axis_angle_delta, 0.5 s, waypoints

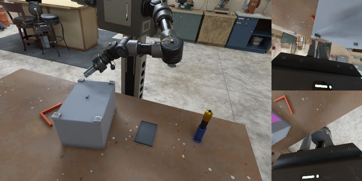R 469 -333 284, 11 21 -97, -19 -96 -23, 39. L 527 66 228, 61 -52 -60, 64 77 -1, 12. Base. Camera 1058 660 678, -72 -38 -58, -50 87 5

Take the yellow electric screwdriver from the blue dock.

right position: 0.0 0.0 0.0
left position: -4.1 18.0 4.4; rotation: 0.72 0.57 -0.40 29.5
base: 0.0 0.0 0.0
